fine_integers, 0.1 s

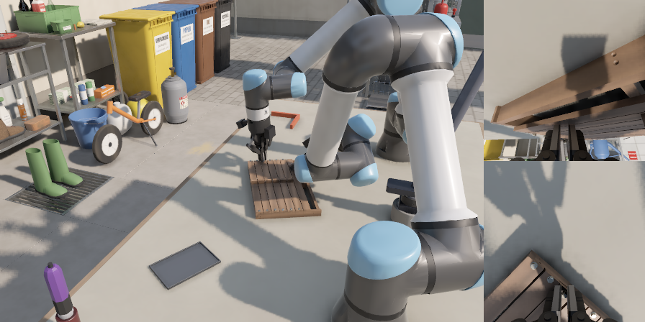R 489 -141 814, -6 -13 -99, -33 -93 14, 6. L 360 -110 811, 71 -20 -68, 26 97 -1, 8. Camera 72 1046 1454, 34 -82 -47, -93 -38 -2
48930,-14051,81363,29602,-5037,-540,578,35971,-10973,81055,3033,23001,-1414,807

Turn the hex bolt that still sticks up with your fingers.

48924,-14081,80975,29627,-5061,-533,0,35904,-10851,79497,3153,23283,-1321,848
